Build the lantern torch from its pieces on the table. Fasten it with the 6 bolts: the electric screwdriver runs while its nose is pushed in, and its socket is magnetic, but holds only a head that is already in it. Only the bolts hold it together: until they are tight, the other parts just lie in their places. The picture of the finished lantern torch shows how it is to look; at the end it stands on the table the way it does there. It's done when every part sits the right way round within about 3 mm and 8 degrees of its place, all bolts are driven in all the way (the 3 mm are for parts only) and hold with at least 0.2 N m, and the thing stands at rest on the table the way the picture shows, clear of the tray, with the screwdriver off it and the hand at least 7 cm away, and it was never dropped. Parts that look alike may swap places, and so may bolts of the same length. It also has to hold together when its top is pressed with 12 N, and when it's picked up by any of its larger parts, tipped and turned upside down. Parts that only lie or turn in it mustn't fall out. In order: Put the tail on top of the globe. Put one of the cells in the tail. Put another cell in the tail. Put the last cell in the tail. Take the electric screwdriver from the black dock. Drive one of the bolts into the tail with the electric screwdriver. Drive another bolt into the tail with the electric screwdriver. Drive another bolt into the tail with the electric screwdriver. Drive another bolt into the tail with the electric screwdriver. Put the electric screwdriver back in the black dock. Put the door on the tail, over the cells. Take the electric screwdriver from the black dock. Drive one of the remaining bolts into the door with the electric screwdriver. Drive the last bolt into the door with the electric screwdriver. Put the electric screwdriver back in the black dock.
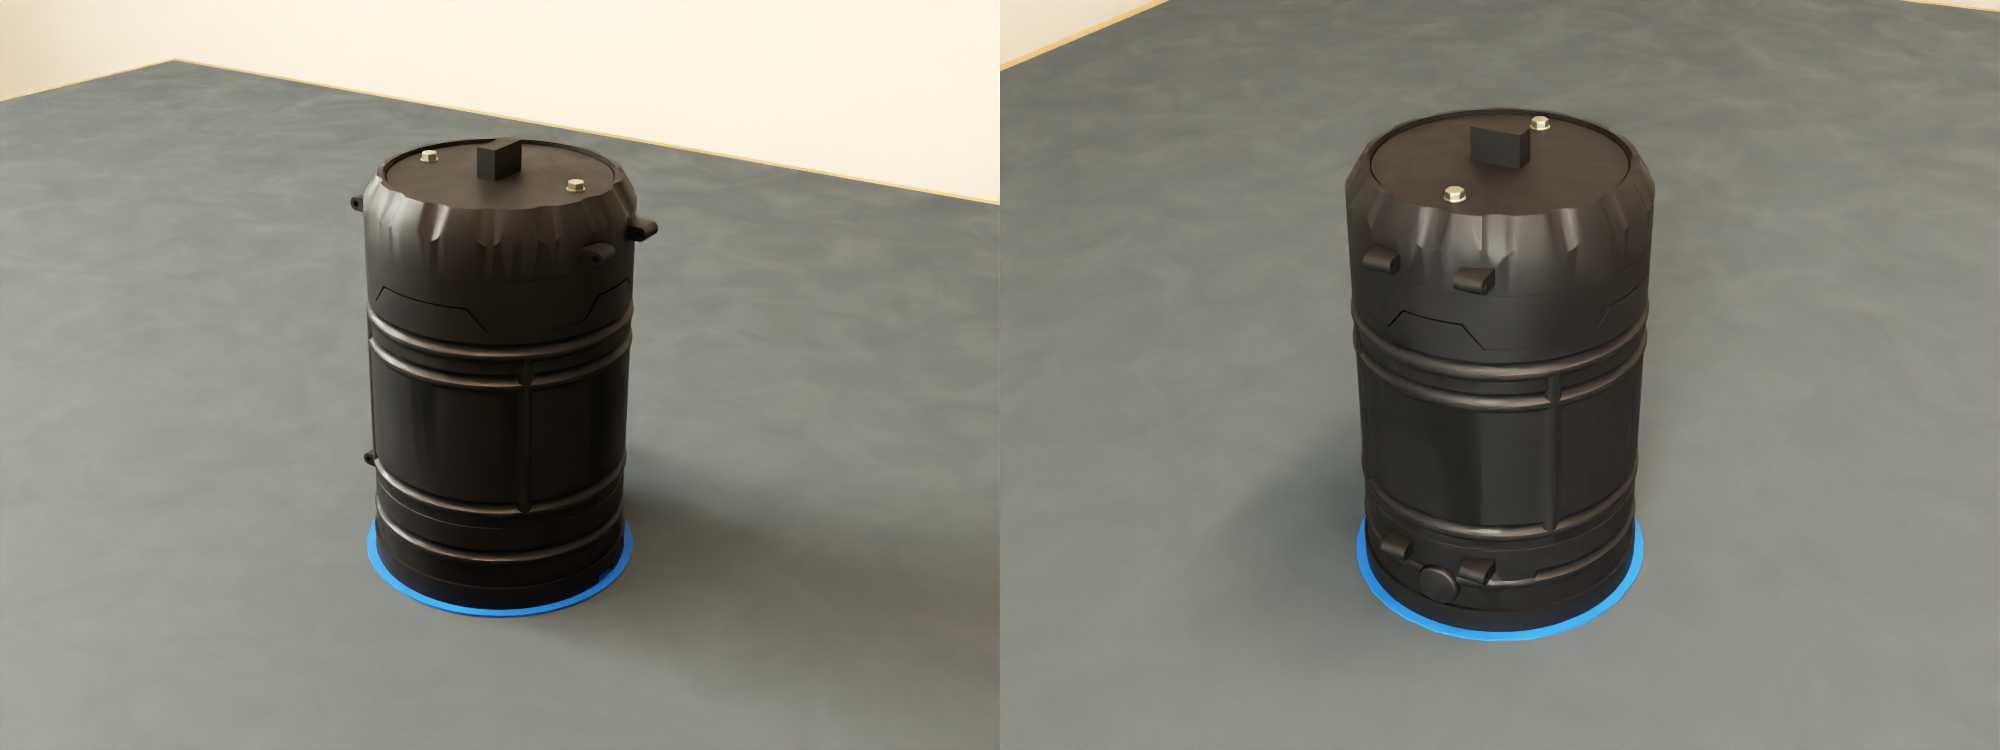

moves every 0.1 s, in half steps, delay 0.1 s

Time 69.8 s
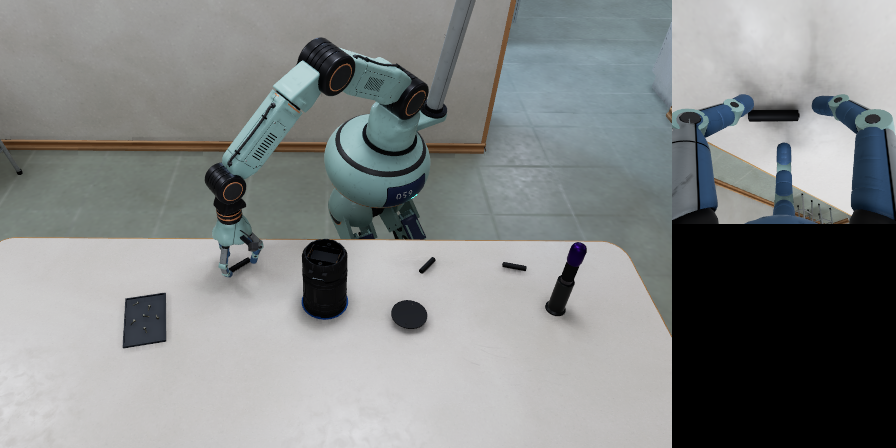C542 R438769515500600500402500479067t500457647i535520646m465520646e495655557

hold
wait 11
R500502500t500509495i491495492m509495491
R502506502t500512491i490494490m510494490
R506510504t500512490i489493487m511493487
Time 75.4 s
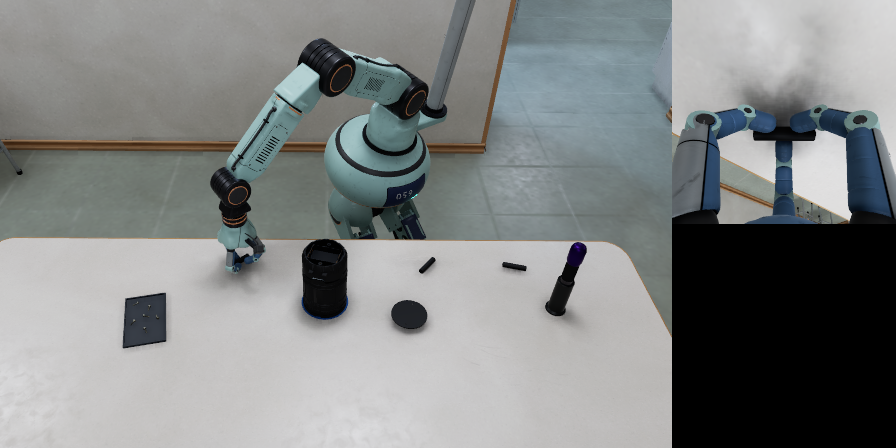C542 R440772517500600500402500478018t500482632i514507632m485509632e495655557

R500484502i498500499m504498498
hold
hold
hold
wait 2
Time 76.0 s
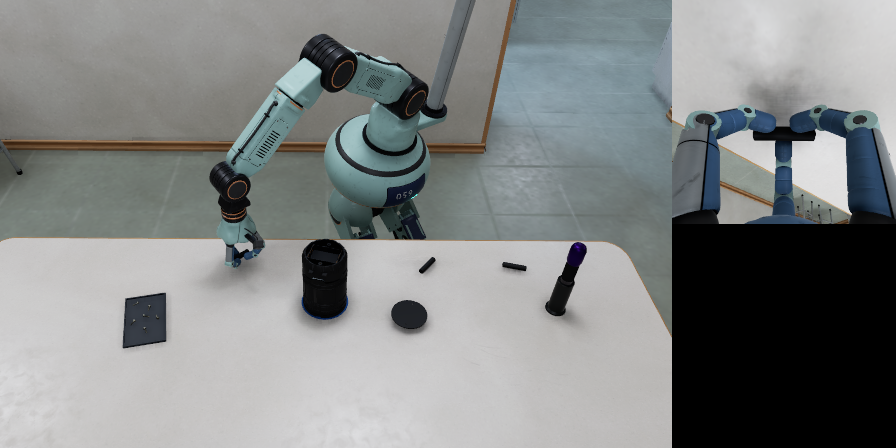C542 R440769517500600500402500478018t500482632i514507632m484508633e496653558

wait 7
R500498500
R504492498
R510484496500502500500
R520472493500508500500
R530462491500512500500
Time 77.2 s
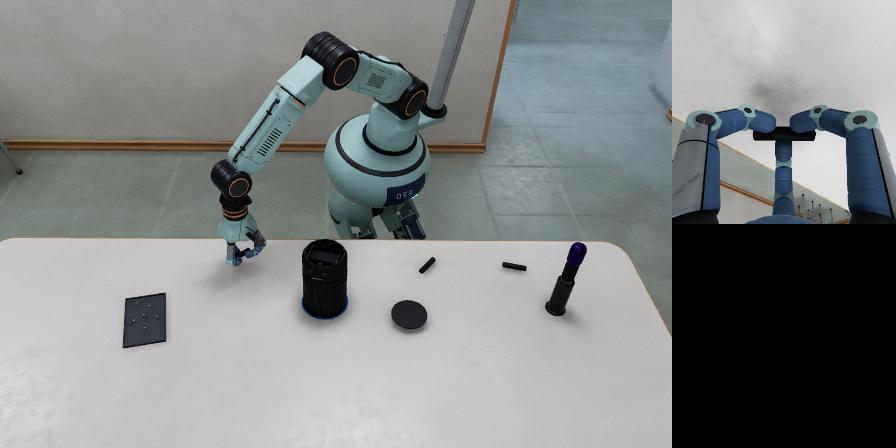C542 R441767517500600500402500478018t500482632i514507632m485508633e497652558

R541450488500518500500
R547444486500524500500
R549440484502526498500
R551440482502526498500
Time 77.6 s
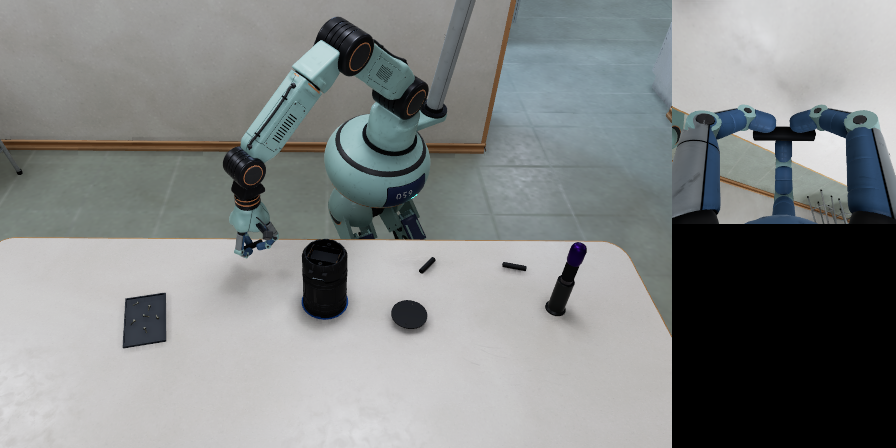C542 R451755514499600499400499494018t500482632i514507632m485508633e505644560

R553440479500528500500
R555442479500526500500
R555440477500526498500
R557440477500526498500
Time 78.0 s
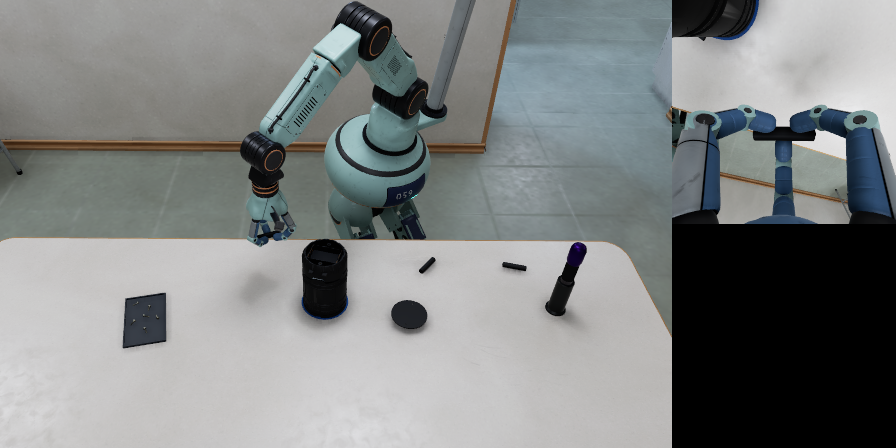C542 R462742510499600500401499515018t500482632i514507632m485508633e514636562

R557444479500526500500
R559446479500526500500
R559448481500528498500
R557450483500528498500
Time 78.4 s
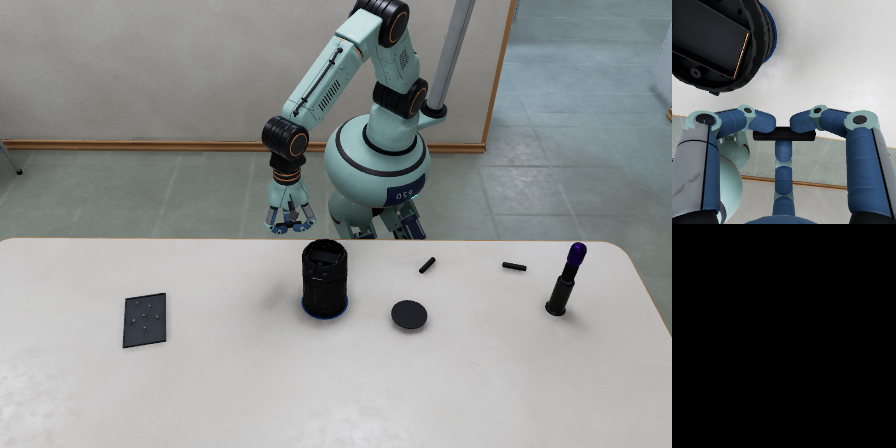C542 R475730505499600500406499534018t500482632i514507632m485508633e524630565

R557454483500530498500
R559460483500532498500
R557472481500534500500
R551484482500532500500
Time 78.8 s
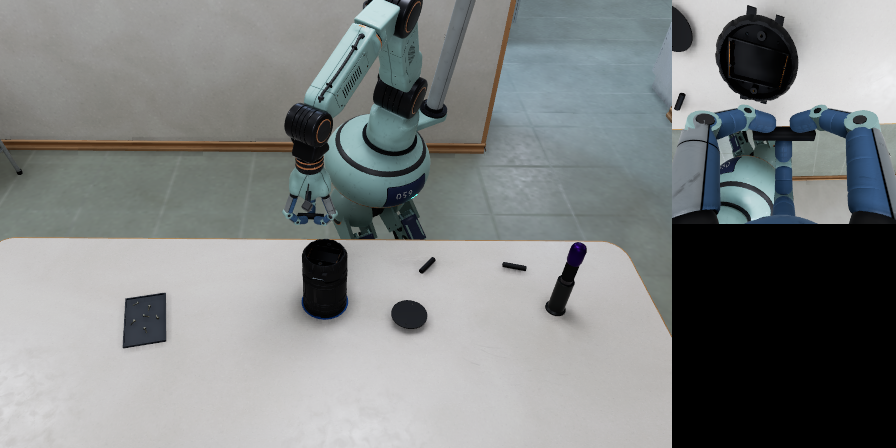C542 R486721502500600500415500553018t500483632i514507632m485508633e531626569

R539496486500526498500
R529504487500522498500
R518506493500514500500
R508504496500506500500
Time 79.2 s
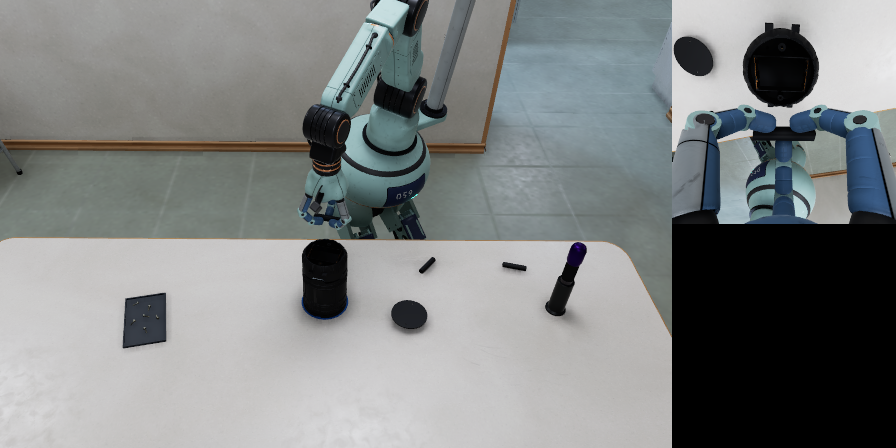C542 R496720498500600500429500570018t500483632i514507632m485508633e535625569

hold
R500502500
hold
hold
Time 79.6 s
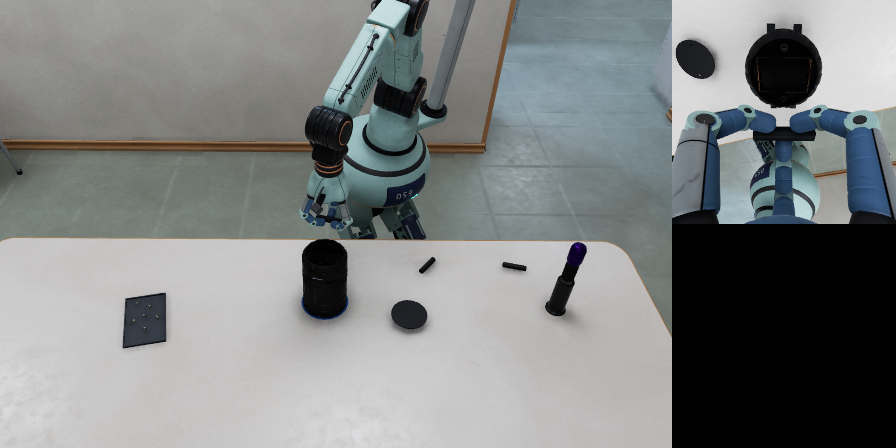C542 R497720498500600500430500571018t500483632i514507632m485508633e535625569

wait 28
R500504496
R498516490
R497530482
R493544474
